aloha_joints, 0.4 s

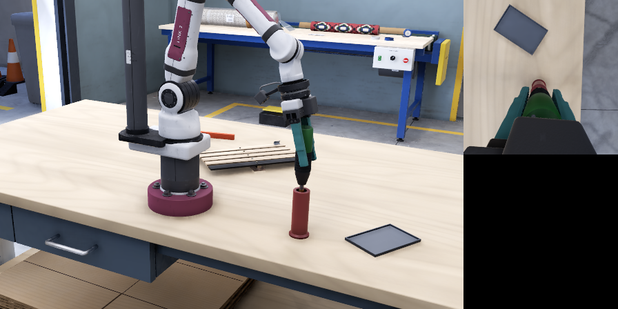R joints 94 5 126 -10 40 -11, -24 -348 193, -2 -26 -97, -100 6 0, 37. Camera -1171 -719 600, 85 42 -32, 44 -90 2
[1.644, 0.080, 2.199, -0.171, 0.694, -0.191, 0.46]

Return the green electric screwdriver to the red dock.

[1.643, 0.112, 2.219, -0.157, 0.635, -0.172, 0.00]
